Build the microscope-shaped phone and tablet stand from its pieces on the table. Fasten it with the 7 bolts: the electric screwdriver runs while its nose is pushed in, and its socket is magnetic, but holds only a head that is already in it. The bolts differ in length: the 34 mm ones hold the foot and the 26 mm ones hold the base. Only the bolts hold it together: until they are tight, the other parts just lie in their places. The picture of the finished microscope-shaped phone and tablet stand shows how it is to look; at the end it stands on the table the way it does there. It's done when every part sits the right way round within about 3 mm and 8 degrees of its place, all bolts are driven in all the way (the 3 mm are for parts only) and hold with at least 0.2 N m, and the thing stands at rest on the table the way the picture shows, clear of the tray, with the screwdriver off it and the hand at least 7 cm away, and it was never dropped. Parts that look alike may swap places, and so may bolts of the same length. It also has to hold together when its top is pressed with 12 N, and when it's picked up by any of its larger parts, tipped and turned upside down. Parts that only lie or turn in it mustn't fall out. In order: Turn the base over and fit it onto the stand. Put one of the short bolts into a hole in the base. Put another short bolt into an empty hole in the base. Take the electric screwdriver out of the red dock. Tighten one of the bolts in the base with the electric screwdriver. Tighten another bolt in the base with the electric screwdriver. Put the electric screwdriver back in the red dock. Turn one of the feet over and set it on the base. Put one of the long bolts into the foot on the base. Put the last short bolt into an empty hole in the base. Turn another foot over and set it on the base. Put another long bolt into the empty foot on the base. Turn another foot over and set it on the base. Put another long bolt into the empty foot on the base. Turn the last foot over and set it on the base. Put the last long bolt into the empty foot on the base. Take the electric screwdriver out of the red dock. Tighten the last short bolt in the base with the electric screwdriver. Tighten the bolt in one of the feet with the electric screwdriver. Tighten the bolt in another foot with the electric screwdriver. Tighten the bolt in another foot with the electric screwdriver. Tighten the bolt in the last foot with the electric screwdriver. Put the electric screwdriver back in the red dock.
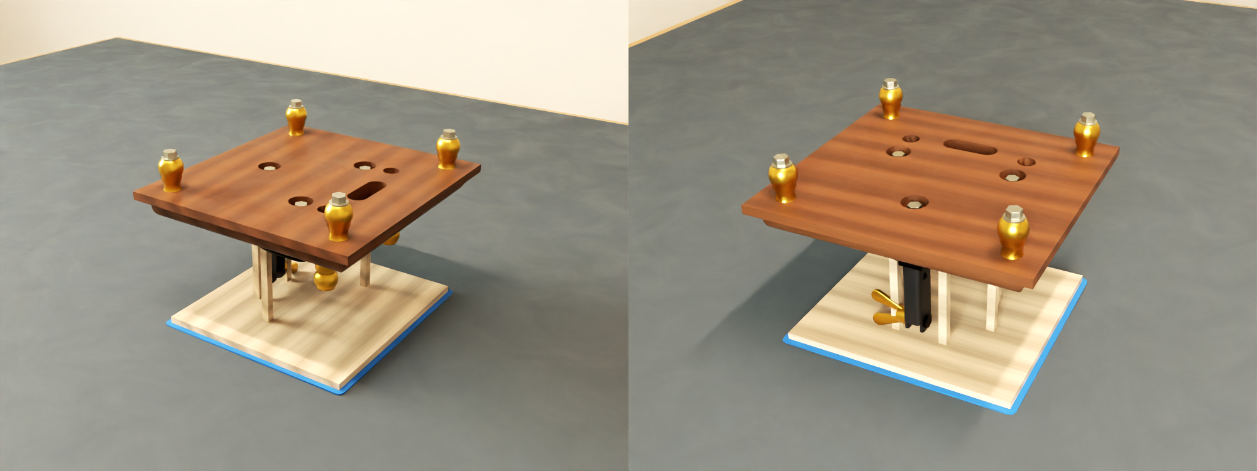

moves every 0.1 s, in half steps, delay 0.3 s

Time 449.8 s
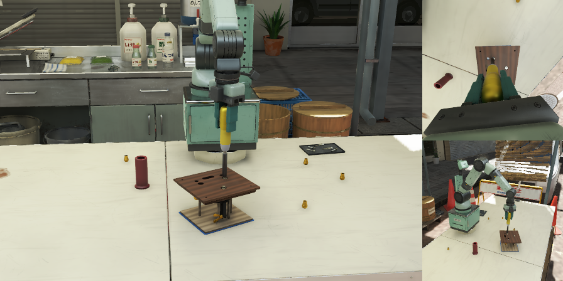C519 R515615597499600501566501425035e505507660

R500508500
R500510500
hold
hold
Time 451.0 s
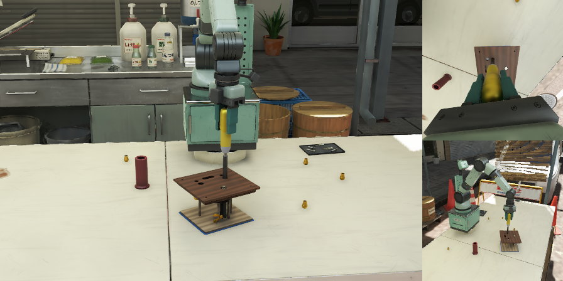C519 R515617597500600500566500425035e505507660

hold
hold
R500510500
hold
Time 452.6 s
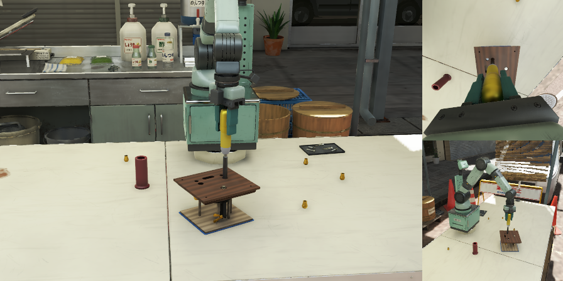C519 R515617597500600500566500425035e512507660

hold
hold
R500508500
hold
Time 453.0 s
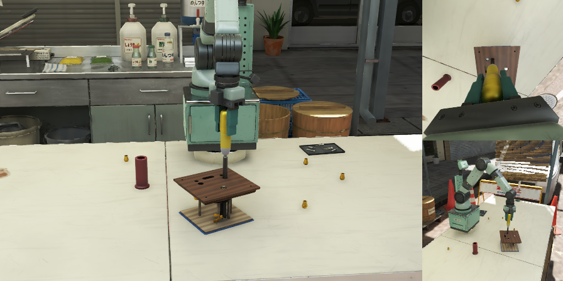C519 R515618597500600500566500425035e512507660

hold
R500510500
hold
hold
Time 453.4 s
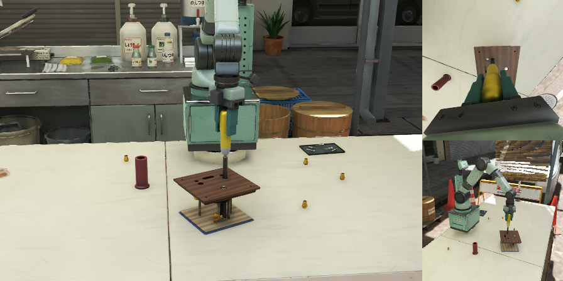C519 R515618597500600500566500425035e512507660

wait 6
Re509504496
hold
R500508500
R500504500
R500500500
R501498498
R501496498
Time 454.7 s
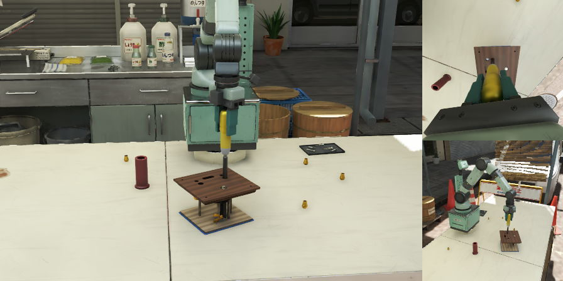C519 R515618597500600500566500425035e513507660

R501494498
R500490500
R500486500
R498486499
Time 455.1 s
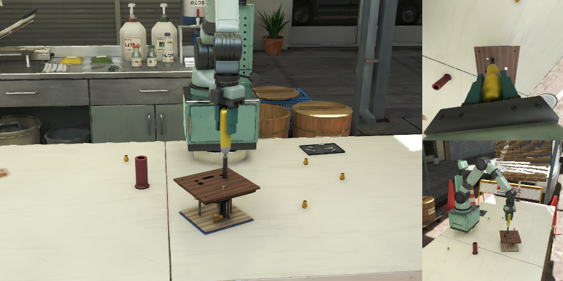C519 R515617597499600500566501425035e513507660

hold
hold
hold
hold
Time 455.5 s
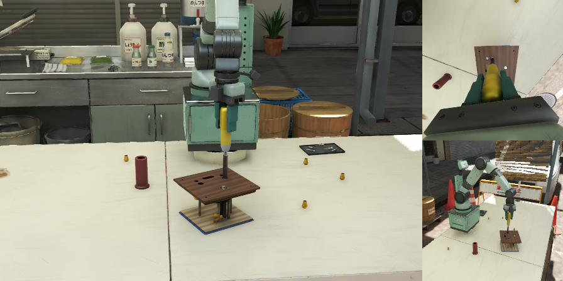C519 R515615597500600499566500425035e513506662

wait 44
R501492498
R500486496
R495478484
R489476471
R485482462
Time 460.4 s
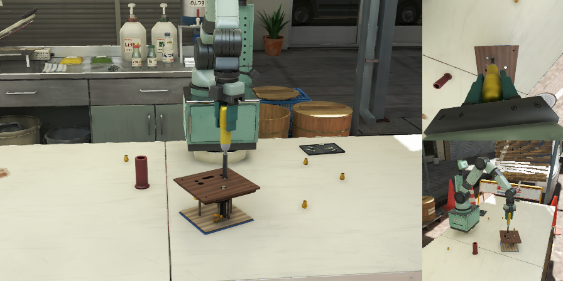C519 R515614597500600499566500425035e512506662

R486492460
R486500463
R490502469
R496502479
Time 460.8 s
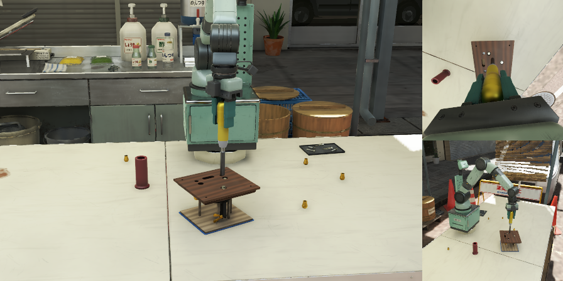C519 R512610591500600500566500425035e512507660

R498502487
R498500495
hold
hold
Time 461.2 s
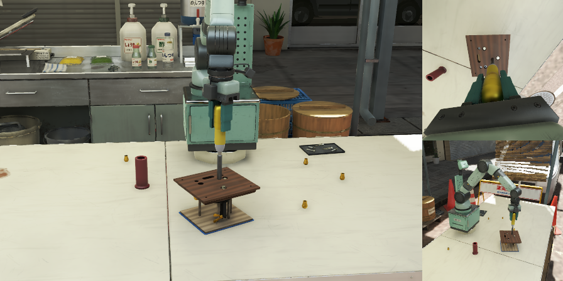C519 R511611585500600500566500425035e511511655

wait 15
R501498498
R504498497
R506500494
R507502492
R508502490
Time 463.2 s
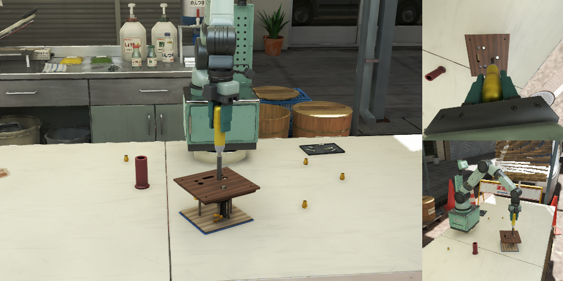C519 R511611584500600499566500425035e511511655

R507502492
R505502491
R506502490
R508500490
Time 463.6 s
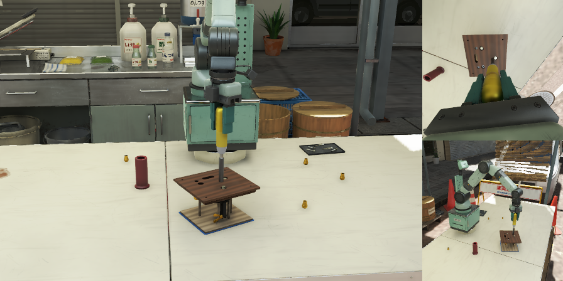C519 R512612583500600499566500425035e512512654

R507502492
R503504495
R502504497
R501504498
